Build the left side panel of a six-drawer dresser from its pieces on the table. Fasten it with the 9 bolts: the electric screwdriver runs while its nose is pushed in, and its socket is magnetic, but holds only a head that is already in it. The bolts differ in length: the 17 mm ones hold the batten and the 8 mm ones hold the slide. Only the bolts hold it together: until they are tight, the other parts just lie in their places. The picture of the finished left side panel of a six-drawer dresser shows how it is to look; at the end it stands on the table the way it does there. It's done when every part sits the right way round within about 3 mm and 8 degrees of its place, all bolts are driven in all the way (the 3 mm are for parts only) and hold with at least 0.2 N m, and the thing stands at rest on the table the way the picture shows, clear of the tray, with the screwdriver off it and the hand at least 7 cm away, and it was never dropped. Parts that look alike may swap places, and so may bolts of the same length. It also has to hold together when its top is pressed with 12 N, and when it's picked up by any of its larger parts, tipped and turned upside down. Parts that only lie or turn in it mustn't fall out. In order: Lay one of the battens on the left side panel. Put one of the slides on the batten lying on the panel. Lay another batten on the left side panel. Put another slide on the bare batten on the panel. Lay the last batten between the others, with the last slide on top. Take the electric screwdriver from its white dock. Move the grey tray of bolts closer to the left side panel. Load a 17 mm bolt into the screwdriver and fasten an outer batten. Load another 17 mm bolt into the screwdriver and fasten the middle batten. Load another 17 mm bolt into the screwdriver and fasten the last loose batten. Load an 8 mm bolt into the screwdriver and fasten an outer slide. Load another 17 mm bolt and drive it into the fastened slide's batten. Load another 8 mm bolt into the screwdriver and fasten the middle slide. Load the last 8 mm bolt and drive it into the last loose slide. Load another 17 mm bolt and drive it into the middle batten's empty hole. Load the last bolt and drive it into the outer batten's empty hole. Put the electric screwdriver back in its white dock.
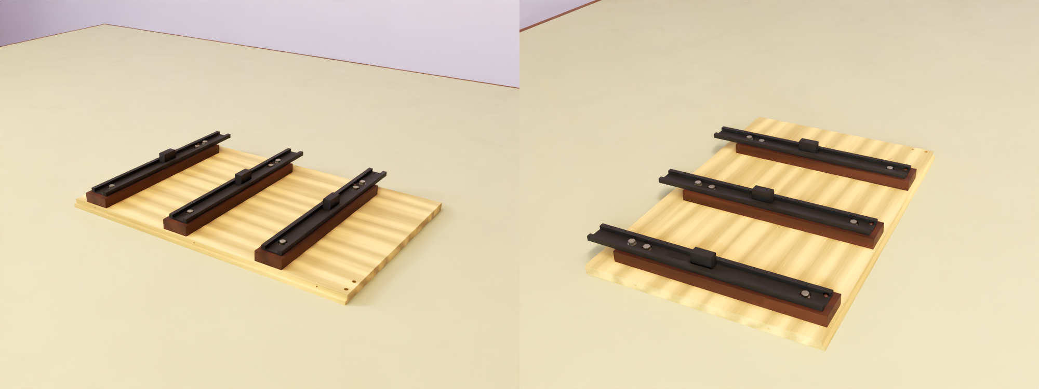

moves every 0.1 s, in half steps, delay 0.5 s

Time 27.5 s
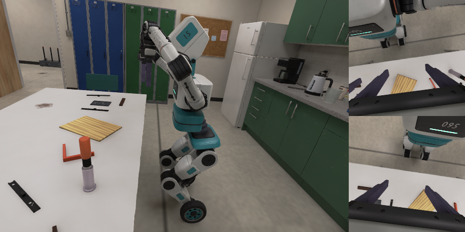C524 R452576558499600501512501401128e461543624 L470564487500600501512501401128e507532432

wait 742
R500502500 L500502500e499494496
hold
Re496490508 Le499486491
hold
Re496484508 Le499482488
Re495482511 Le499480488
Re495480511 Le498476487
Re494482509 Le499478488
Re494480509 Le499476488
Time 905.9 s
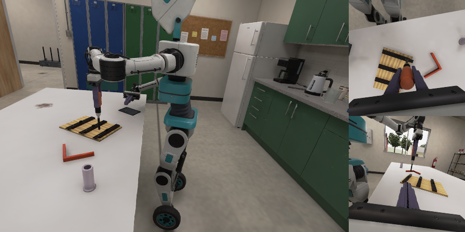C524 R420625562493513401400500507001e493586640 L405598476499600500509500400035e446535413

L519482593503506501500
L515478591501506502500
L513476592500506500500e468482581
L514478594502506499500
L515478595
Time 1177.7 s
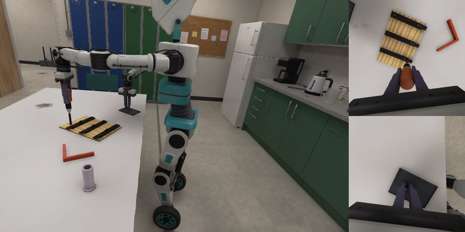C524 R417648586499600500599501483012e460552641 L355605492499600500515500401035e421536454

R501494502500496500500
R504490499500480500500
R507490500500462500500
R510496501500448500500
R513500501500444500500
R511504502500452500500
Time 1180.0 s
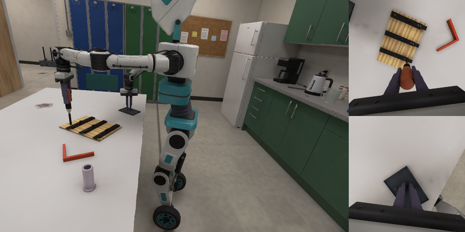C524 R420647585500600500595501533012e460550642 L355605492499600500515500401035e421536454

hold
hold
hold
hold
hold
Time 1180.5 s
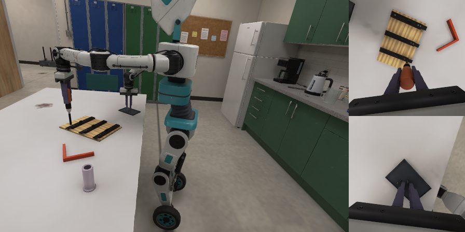C524 R421645580499600500598501518015e458550640 L355605491499600500515500401035e421536454

hold
hold
hold
hold
hold
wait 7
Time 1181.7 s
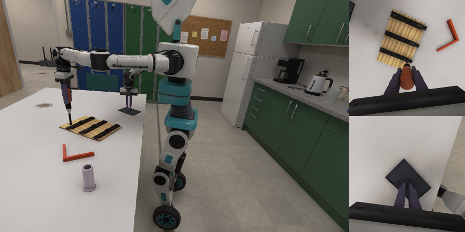C524 R422645580499600500598501518010e458551640 L355605491499600500515500401035e421536454

hold
hold
hold
hold
hold
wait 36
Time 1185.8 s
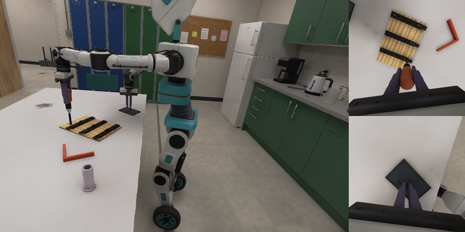C524 R422645580499600500598501518010e458551640 L355605491499600500515500401035e421536454

hold
hold
hold
hold
hold
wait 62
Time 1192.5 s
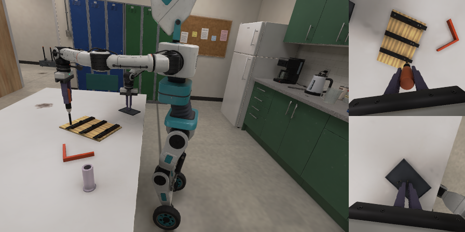C524 R422645580499600500598501518010e458551640 L355605491499600500515500401035e421536454

hold
hold
hold
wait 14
R501502502 L502500499
R501506502 L506502498
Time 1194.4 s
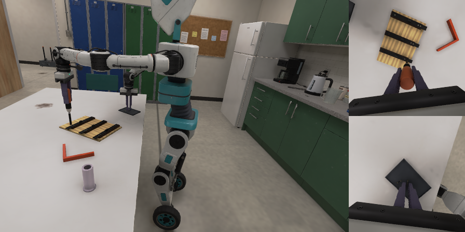C524 R422645580499600500598501518010e458551640 L355605491499600500515500401035e421536454

R502512503 L507504500
R501514502 L506504501
R500512500 L501506502
R499510498 L500506500
R499508498 L500508500
R500506500
L497502499
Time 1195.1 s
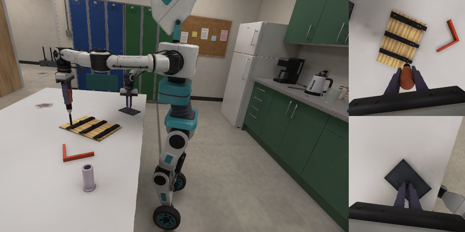C524 R422647580500600500598500518010e458551640 L356606491499600500515500401035e421537453

hold
hold
hold
hold
hold
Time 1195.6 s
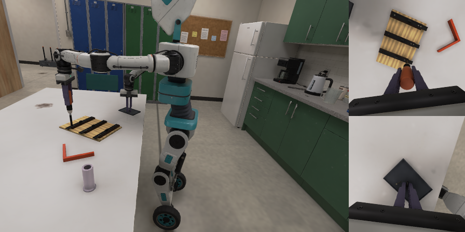C524 R422648580499600500598501518010e458552639 L356607491499600500515500401035e421538453

hold
hold
hold
hold
hold
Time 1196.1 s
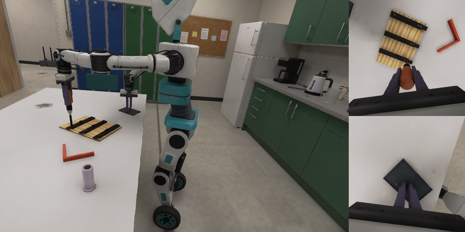C524 R422648580499600500598501518010e458552639 L356607491499600500515500401035e421538453

hold
hold
hold
hold
hold
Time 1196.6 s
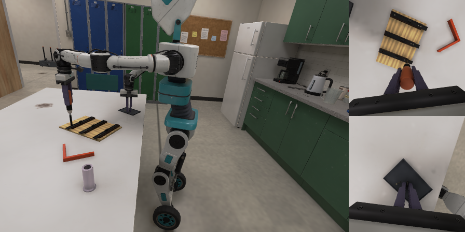C524 R422648580499600500598501518010e458552639 L356607491499600500515500401035e421538453

hold
hold
hold
hold
hold
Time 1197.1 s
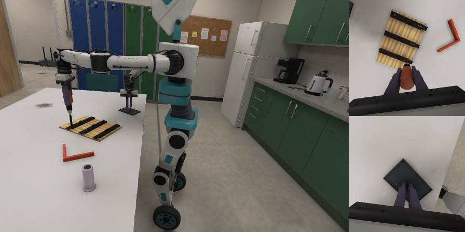C524 R422648580499600500598501518010e458552639 L356607491499600500515500401035e421538453

hold
hold
hold
hold
hold
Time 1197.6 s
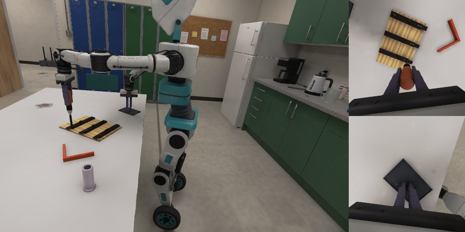C524 R422648580499600500598501518010e458552639 L356607491499600500515500401035e421538453

hold
hold
hold
hold
hold
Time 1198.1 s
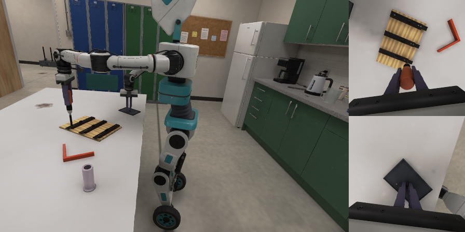C524 R422648580499600500598501518010e458552639 L356607491499600500515500401035e421538453

hold
hold
hold
hold
hold
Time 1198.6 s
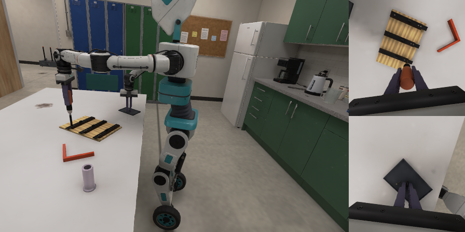C524 R422648580499600500598501518010e458552639 L356607491499600500515500401035e421538453

hold
hold
R500508500500500500490
hold
L497506499
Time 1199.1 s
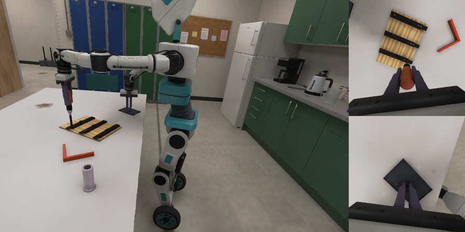C524 R422648580499600500598501518010e458552639 L356607491499600500515500401035e421538453

L498510501
L498512501
R500508500500500500500 L498512501
L499514498
L499514498
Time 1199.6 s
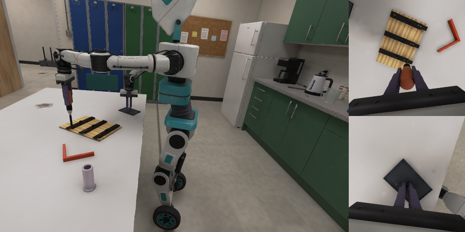C524 R422648580499600500598501518010e458552639 L356607491499600500515500401035e421538453

hold
L497512499
hold
hold
hold
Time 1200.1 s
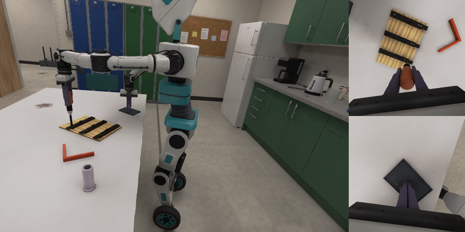C524 R422648580499600500598501518001e458552639 L356608492499600500515500401035e421538453

hold
hold
hold
hold
hold
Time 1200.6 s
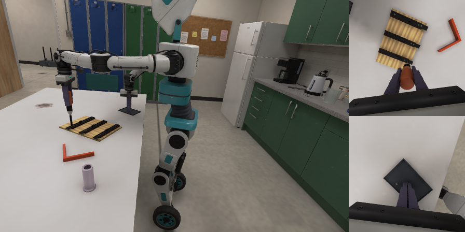C524 R422648580499600500598501518001e458552639 L356609492499600500515500401035e421538454

hold
hold
hold
hold
hold
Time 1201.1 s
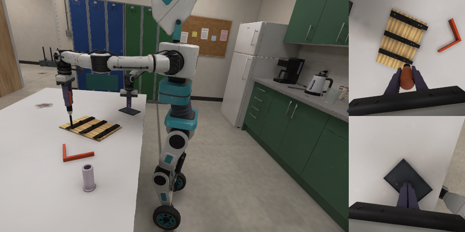C524 R422648580499600500598501518001e458552639 L356609492499600500515500401035e421538454

hold
hold
hold
hold
hold
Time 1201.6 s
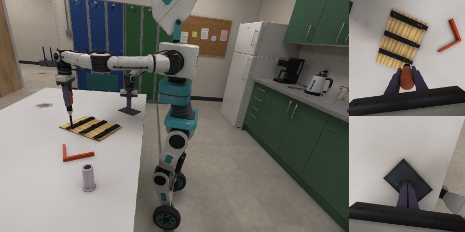C524 R422648580499600500598501518001e458552639 L356609492499600500515500401035e421538454

hold
hold
hold
hold
hold
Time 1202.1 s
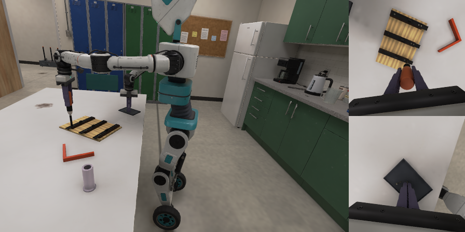C524 R422648580499600500598501518001e458552639 L356609492499600500515500401035e421538454

hold
hold
hold
hold
hold
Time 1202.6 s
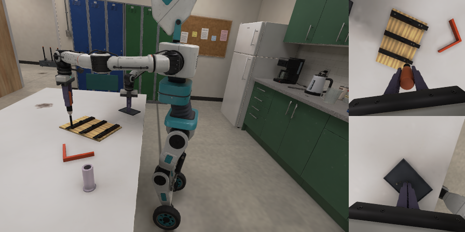C524 R422648580499600500598501518001e458552639 L356609492499600500516500401035e421538454

hold
hold
hold
hold
hold
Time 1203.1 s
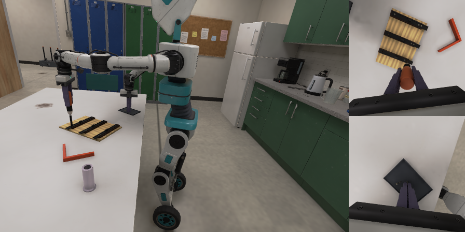C524 R422648580499600500598501518001e458552639 L356609492499600500515500401035e421538454

hold
hold
hold
hold
hold
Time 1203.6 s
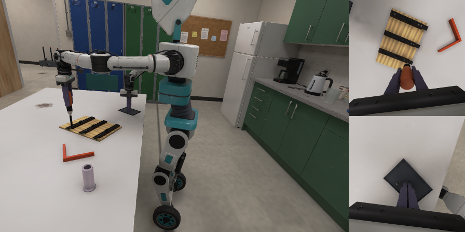C524 R422648580499600500598501518001e458552639 L356609492499600500515500401035e421538454

hold
R500502500 L499510498
R501494502 L499512498
R502480499498492497500 L499514498
R499466496494482494500 L499514498
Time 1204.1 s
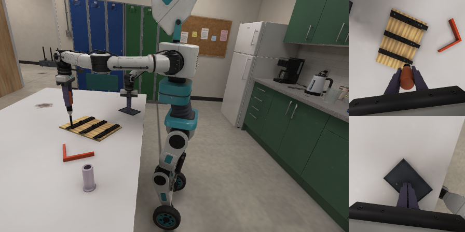C524 R422648580499600500598501518001e458552639 L356609492499600500515500401035e421538454

R502466492486468490500 L499516498
R505476489480452484500
R504484488473442484500
R503486486468438488500
R503486486463438491500
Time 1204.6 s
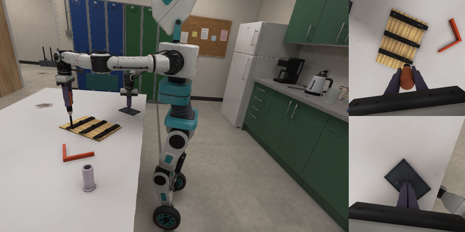C524 R422645580500600498598500522001e459551640 L356609492499600500515500401035e421539453

R503486486461438495500
R503486486458440502500
R503488486456444505500
R501488487453446509500
R500488486452448515500
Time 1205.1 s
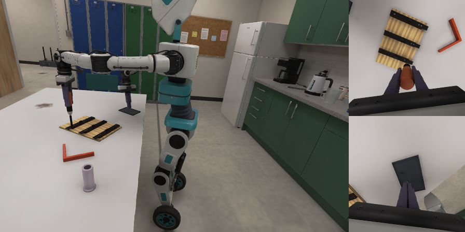C524 R423639577517596480575500566001e460550642 L356609492499600500515500401035e421539454

R499488484449452522500
R497488485449456524500
R498488487447460528500
R497490485447462533500
R497490485449466539500
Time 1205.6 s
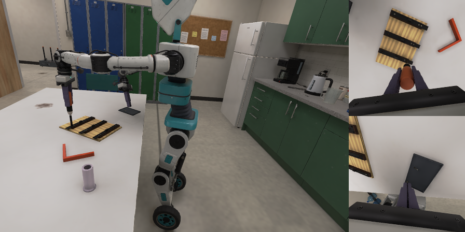C524 R424635573532584455531535588001e463556642 L356609492499600500515500401035e421539454

R496488486449472543500
R495488489451476545500e524526501
R494490487451480549500
R494492487454484554500
R494492487457488558500
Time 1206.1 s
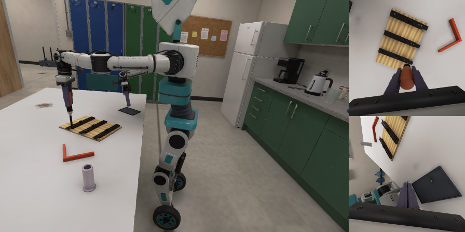C524 R424631569534564432484576563001e467564642 L356609492499600500515500401035e421539454

R492492488462492559500
R492496488465498559500
R493496490468502560500
R492496491473504561500
R492498491478506560500
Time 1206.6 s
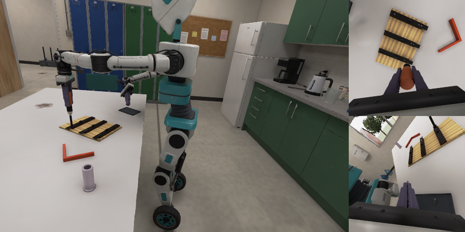C524 R423628565523540411434573516001e476574643 L356609492499600500515500401035e421538454

R492498491479508559500
R493498493485510550500
R492500496492508534500
R494502499495504518500
hold
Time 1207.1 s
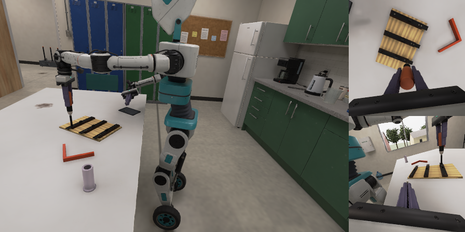C524 R422626563506524403405533502001e485581643 L356609492499600500515500401035e421538454

hold
R499500498500500500500
hold
hold
hold
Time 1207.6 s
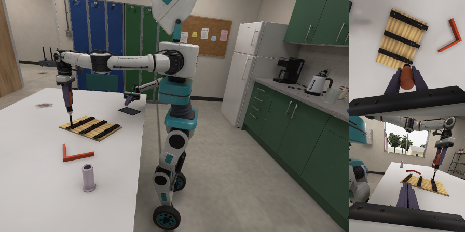C524 R421626562493513401400500507001e493587641 L356609492499600500515500401035e421538454

hold
hold
hold
hold
hold
